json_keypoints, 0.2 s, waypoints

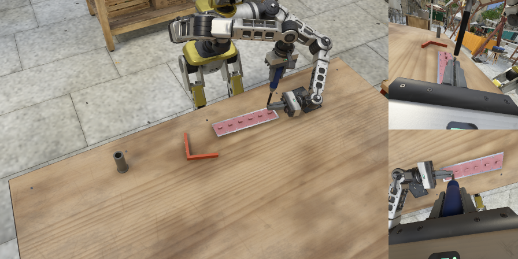R 434 53 1022, 0 0 -100, 0 -100 0, 32. L 438 66 840, -17 -99 0, -99 17 0, 2. Base. Camera 1167 -568 1876, -56 21 -80, 35 94 0
{"right": {"points": [434.6, 52.9, 1142.4, 434.4, 78.9, 1022.4, 434.5, 27.0, 1022.4]}, "left": {"points": [458.6, 183.8, 839.6, 427.1, 67.4, 839.7, 449.1, 63.6, 839.7]}, "base": [0.0, 0.0, 0.000]}

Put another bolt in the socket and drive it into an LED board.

{"right": {"points": [434.4, 52.7, 1143.2, 434.2, 62.7, 1023.2, 434.3, 42.7, 1023.2]}, "left": {"points": [457.4, 177.8, 841.6, 424.5, 61.7, 841.7, 449.4, 57.4, 841.7]}}
